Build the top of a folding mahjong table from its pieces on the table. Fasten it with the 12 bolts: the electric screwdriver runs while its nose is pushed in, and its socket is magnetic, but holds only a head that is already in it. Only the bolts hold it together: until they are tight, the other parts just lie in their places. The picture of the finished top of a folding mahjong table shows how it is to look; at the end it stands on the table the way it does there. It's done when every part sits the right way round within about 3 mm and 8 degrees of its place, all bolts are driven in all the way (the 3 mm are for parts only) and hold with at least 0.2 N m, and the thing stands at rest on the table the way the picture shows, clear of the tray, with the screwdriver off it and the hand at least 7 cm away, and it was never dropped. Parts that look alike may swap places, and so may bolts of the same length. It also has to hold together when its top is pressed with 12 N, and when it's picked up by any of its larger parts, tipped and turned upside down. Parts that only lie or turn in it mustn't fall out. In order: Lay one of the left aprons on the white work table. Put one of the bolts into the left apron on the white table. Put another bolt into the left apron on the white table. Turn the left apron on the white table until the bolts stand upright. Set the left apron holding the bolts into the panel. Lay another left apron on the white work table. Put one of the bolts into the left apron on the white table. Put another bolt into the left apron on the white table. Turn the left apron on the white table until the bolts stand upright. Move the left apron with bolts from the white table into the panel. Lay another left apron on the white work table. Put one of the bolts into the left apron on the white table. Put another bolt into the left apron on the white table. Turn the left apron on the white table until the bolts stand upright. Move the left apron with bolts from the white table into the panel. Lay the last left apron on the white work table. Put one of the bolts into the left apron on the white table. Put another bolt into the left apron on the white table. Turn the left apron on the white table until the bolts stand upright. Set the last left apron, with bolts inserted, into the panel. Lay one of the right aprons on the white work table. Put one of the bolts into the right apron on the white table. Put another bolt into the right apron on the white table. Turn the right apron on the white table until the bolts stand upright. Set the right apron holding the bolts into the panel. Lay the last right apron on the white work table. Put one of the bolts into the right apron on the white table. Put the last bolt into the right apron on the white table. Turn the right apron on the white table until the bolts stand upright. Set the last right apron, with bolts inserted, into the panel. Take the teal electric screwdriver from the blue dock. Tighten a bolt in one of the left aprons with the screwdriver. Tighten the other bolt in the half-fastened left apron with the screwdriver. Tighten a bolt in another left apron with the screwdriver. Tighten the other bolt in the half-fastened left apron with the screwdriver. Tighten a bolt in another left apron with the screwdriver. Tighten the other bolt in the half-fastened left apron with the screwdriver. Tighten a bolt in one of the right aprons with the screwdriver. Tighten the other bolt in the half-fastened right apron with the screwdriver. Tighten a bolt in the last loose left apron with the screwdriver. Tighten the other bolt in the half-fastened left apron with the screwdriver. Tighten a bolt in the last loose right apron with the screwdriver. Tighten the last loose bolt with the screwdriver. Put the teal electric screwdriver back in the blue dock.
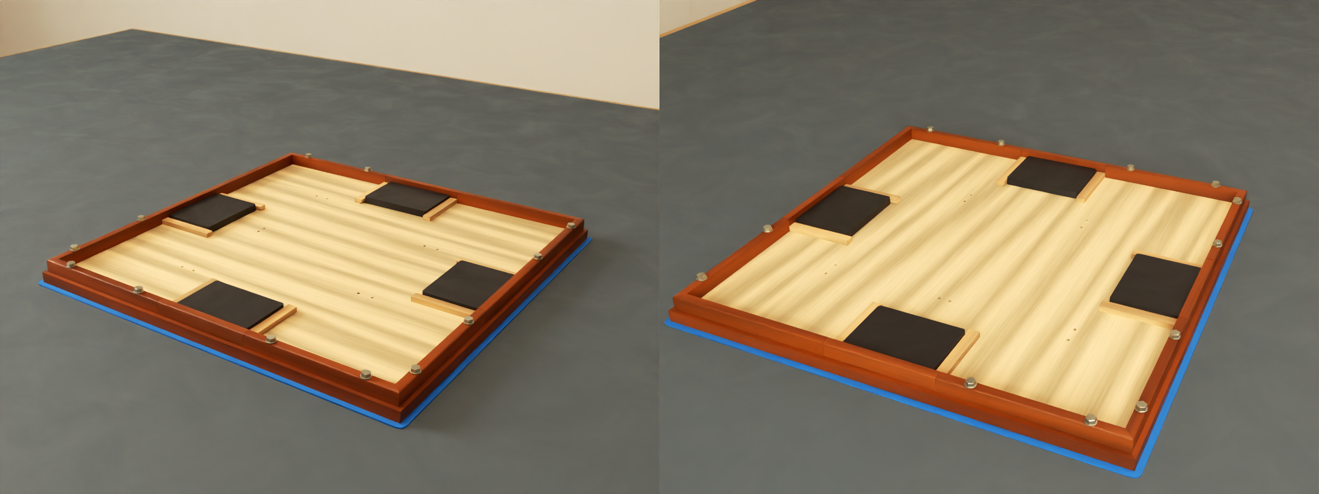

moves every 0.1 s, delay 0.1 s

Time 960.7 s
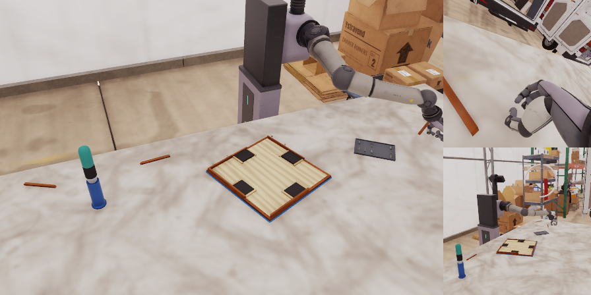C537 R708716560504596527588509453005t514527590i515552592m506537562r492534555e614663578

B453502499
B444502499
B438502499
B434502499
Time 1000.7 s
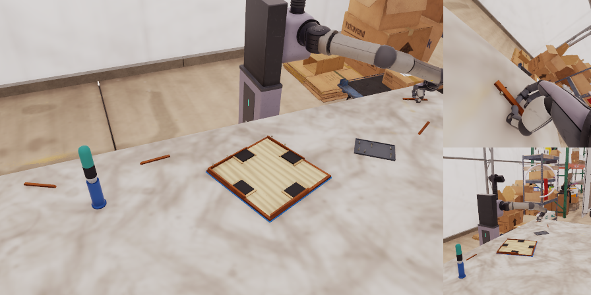C537 R723724642499600501502499600000t515531589i516549590m505538553r491536547e658652606

R499500500
R499496500
R499492500t501504498
R498490501500498500500t501505498i500494498
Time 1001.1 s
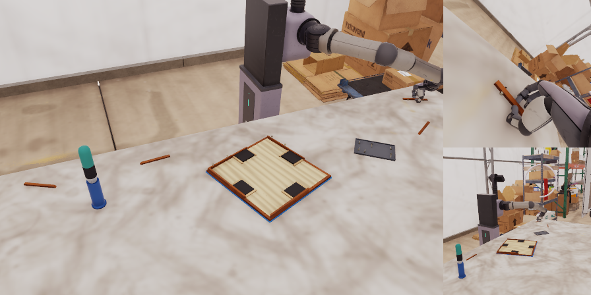C537 R723724641499600501502499600000t515531589i516549591m505538553r491536547e658651606

R497489503500494500500
R494492505500488500500
R492495507500482500500
R490498509500479500500
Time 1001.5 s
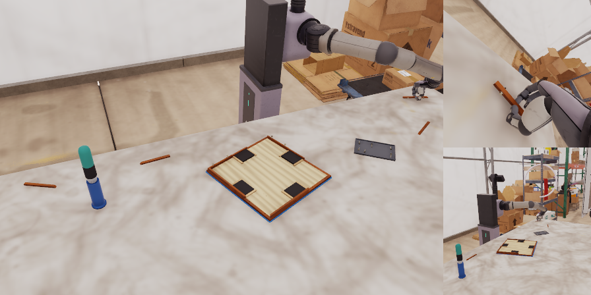C537 R722721642499600501493499600000t515531589i515549591m505538553r491536547e659650607

R490498509500477500500
R490499509500477500500
R489499509500476500500
R488500509500476500500
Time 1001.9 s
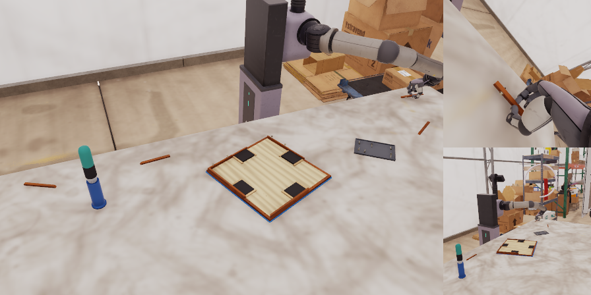C537 R719721645499600501470499595000t515531589i515549591m505538553r491536547e661650610

R488499509500476500500i501494497
R489499509500477500500
R489499509500477500500
R490499509500477500500
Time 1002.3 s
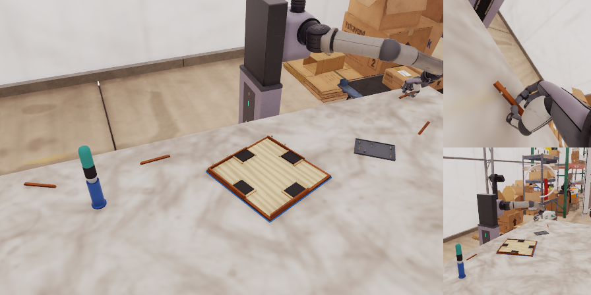C537 R714721648499600501441499581000t515531589i515549591m505538553r491536547e664650616

R491499509500477500500
R492499508499477500500
R493499508499477500500
R494499508500476500500
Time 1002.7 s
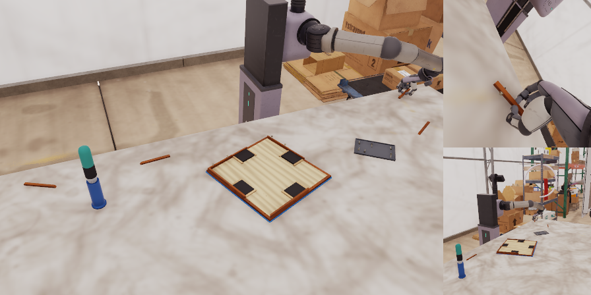C537 R712721651499600501423499564000t515531589i515549591m505538553r491536547e666650619

R495499508500476500500
R495499508500477500500
R495499508499477500500
R494499508500477500500
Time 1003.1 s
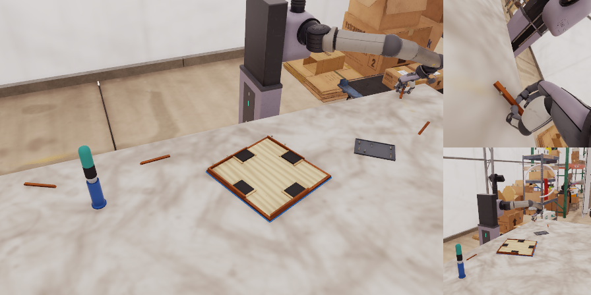C537 R710721653499600501408499540000t515531589i515549591m505538553r491536547e668650625

R495499509500477500500
R495499509500477500500e503501511
R495499509500477500500
R495500507499479500500
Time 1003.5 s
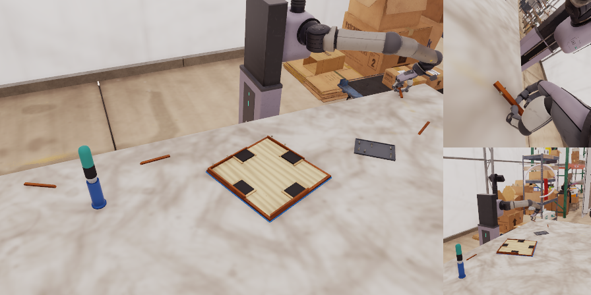C537 R708721656499600501400499510000t515531589i515549591m505538553r491536547e669650630

R496501506500483500500t501505499
R497504504500489500500
R498506503
R499505501
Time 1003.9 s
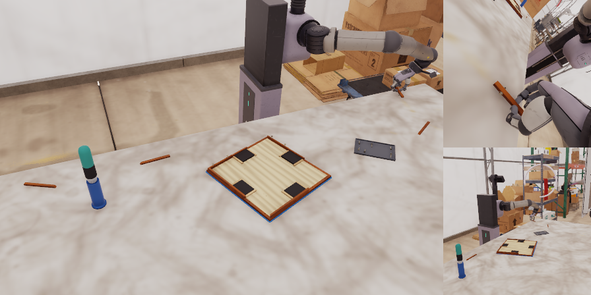C537 R707722658499600501400499491000t515531590i515549591m505538553r491536547e670650632

R499503500i501494496
R499501500
Rt500505498i501495497
Rt500502499i500498499
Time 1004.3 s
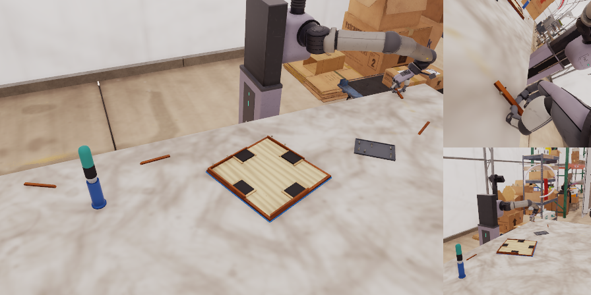C537 R707723658499600501401499490000t515531590i515549591m505538553r491536547e670650633

Rt500499500i500501500
Rt500498500i500502500
Rt500497500i500503500
Rt500498500i500502500
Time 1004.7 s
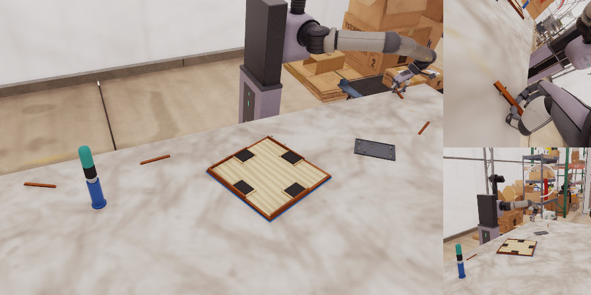C537 R707723658499600501401499490002t515529591i515550591m505538553r491536547e670650633

hold
Rt500496500i499504500m500499504r500499504
Rm500500505r500498505
Rt499496500m500500505r500498506
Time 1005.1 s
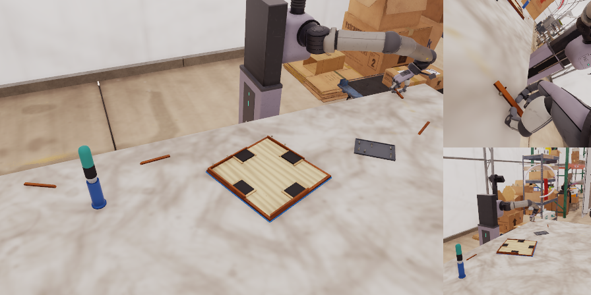C537 R707723658499600501401499490006t515527591i515553591m505538554r491536548e670650633

Rm500500505r500499504
R499496500m500499504r500500503
R499492501m500499503r500500502
R498489507
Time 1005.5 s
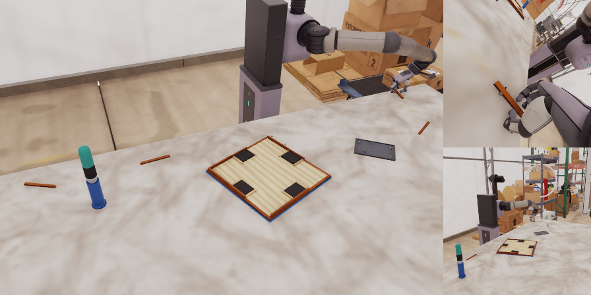C537 R707723658499600501401499490011t514523591i514556591m505537561r491534554e670650632

R497489516m500500501
R497491526
R497494533
R497497534
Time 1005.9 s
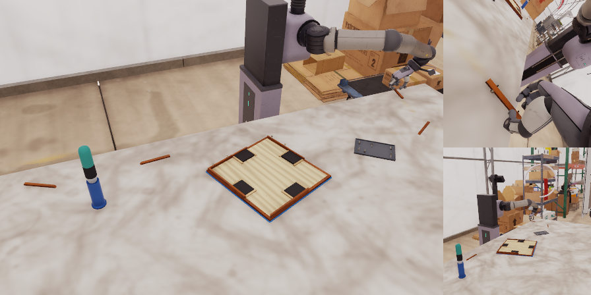C537 R706720664499600501401499490011t514523591i514556591m505536562r491534555e671648636

R496498529
R496499522
R497499515
hold
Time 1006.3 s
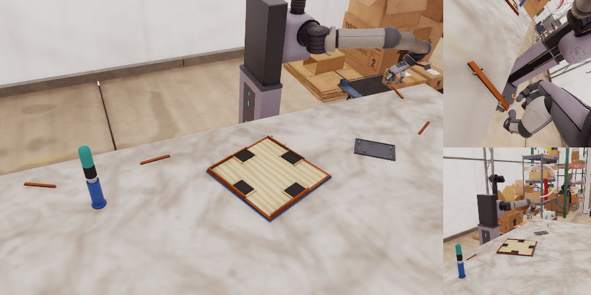C537 R705719673499600500401499490011t514523591i514556591m505536562r491534555e671649641

R499499504
hold
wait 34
R499500499
R500502495500501500500
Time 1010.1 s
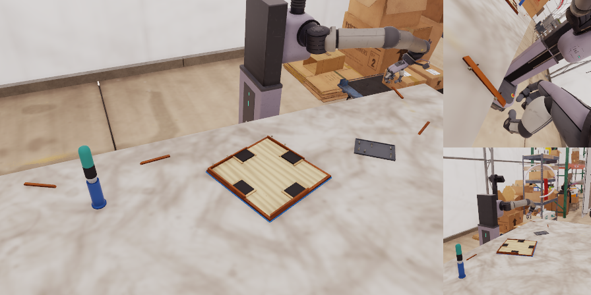C537 R705719675499600501401499490011t514523591i514556591m505536562r491534555e671649642

R501506490500503500500
R502510488500504500500
R502512489
R501511493
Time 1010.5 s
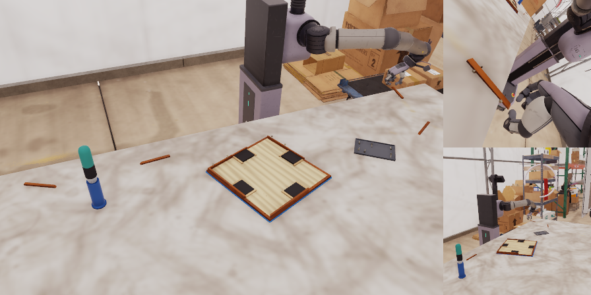C537 R706721672499600501400499493011t514523591i514556591m505536562r491534555e671650640

R500508497
R499506499
R499503501
hold
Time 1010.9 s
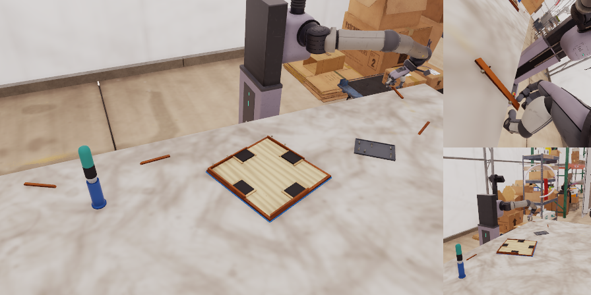C537 R706725670499600501400499494011t514523591i514556591m505536562r491534555e671652640

hold
Rt500502500i500499501
Rt500501500i500499500
Rt501504499i501496499m500500499r500500499
Rt501507497i501493497m500500497r500500497
Rt501510496i501491496
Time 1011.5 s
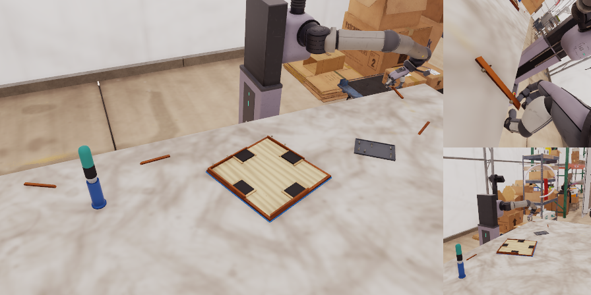C537 R706725670499600501400499494009t514524590i515555591m505536562r491534555e671652640

Rt501508497i501493497m500500497r500500498
Rm500500497r500500498
Rt501505499i501495499r500500498
Rt501505498i501494498m500500497r500500498
